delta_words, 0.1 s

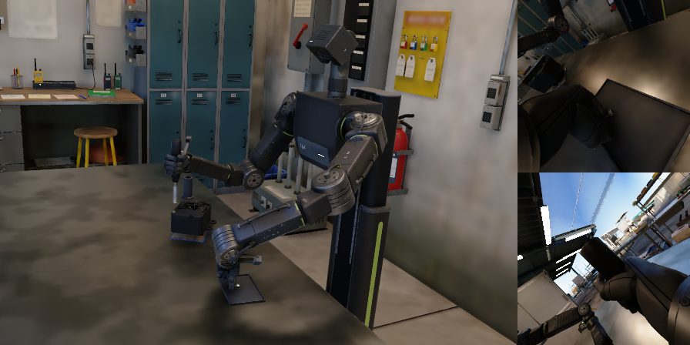R -203 427 1511, 65 -8 -76, -76 -16 -63, 0, tips 30 54 86, 16 29 61, 5 27 61, -7 24 58, -18 23 57. L -28 696 1239, 0 100 0, -2 0 -100, 1, tips 14 -29 91, 15 -50 92, 5 -36 62, -8 -34 55, -18 -33 50. Base. Camera 699, 2 28 96, 100 -6 0

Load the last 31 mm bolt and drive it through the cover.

R up 1 tipaway 0t498509494i502509482m500509486r499511485l499511480 L down 4 close 1t500500500i500500500m500500500r500500500l500500500 B500500500
